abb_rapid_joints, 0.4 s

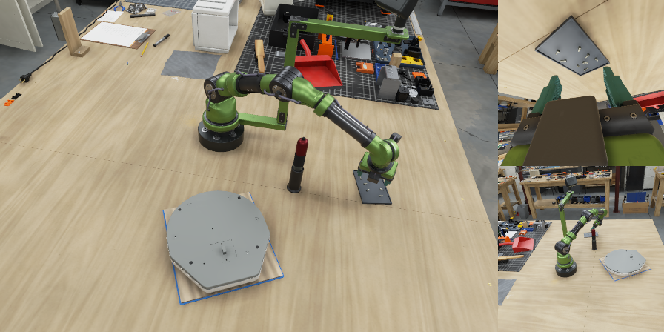R joints -52 57 20 57 -11 86 51, 168 532 83, -48 15 -87, -29 -96 -1, 73. Camera 1027 252 896, -70 -10 -70, -18 98 5
MoveAbsJ [-52.0,57.1,19.9,57.5,-11.1,85.7,50.7], vmax, fine, tool0;
g_MoveTo 72.5;

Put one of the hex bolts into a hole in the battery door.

MoveAbsJ [-38.3,61.1,29.7,69.5,11.1,71.9,48.5], vmax, fine, tool0;
g_MoveTo 31.3;
